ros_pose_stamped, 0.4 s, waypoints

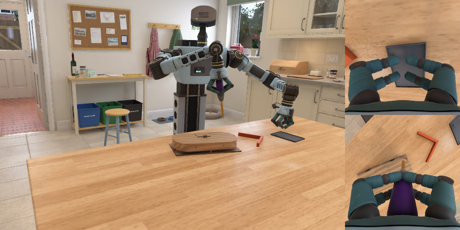R 497 -92 1008, -3 19 -98, 43 89 16, 0, tips 19 -8 105, 19 8 105, -19 13 108, -19 -13 108. L 481 309 797, -1 -13 -99, -15 98 -13, 7, tips 19 12 109, 19 -12 109, -19 -12 109, -19 12 109. Base. Camera 1640 -727 1228, -92 31 -25, 32 95 2
right_pose: {position: {x: 0.4967, y: -0.0918, z: 1.0076}, orientation: {x: -0.220, y: -0.971, z: -0.088, w: 0.035}}
right_gripper: {position: 0.0000}
right_thumb: {thumb_x: 0.0187, thumb_y: -0.0080, thumb_z: 0.1053}
right_index: {index_x: 0.0186, index_y: 0.0077, index_z: 0.1051}
right_middle: {middle_x: -0.0186, middle_y: 0.0133, middle_z: 0.1079}
right_ring: {ring_x: -0.0186, ring_y: -0.0129, ring_z: 0.1081}
left_pose: {position: {x: 0.4815, y: 0.3087, z: 0.7969}, orientation: {x: 0.077, y: -0.995, z: 0.065, w: 0.013}}
left_gripper: {position: 0.0074}
left_thumb: {thumb_x: 0.0186, thumb_y: 0.0120, thumb_z: 0.1089}
left_index: {index_x: 0.0186, index_y: -0.0116, index_z: 0.1088}
left_middle: {middle_x: -0.0186, middle_y: -0.0120, middle_z: 0.1090}
left_ring: {ring_x: -0.0186, ring_y: 0.0119, ring_z: 0.1088}
base: {forward: 0.0000, left: 0.0000, turn_left: 0.000}

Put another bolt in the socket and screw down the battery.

right_pose: {position: {x: 0.5387, y: -0.1541, z: 0.9692}, orientation: {x: -0.294, y: -0.956, z: 0.002, w: -0.001}}
right_thumb: {thumb_x: 0.0186, thumb_y: -0.0023, thumb_z: 0.1006}
right_index: {index_x: 0.0186, index_y: -0.0013, index_z: 0.0971}
right_middle: {middle_x: -0.0186, middle_y: -0.0023, middle_z: 0.0947}
right_ring: {ring_x: -0.0186, ring_y: 0.0030, ring_z: 0.0949}
left_pose: {position: {x: 0.5053, y: 0.3243, z: 0.7793}, orientation: {x: -0.071, y: -0.997, z: 0.001, w: 0.012}}
left_gripper: {position: 0.0073}
left_thumb: {thumb_x: 0.0186, thumb_y: 0.0121, thumb_z: 0.1090}
left_index: {index_x: 0.0186, index_y: -0.0118, index_z: 0.1089}
left_middle: {middle_x: -0.0186, middle_y: -0.0124, middle_z: 0.1087}
left_ring: {ring_x: -0.0186, ring_y: 0.0125, ring_z: 0.1085}
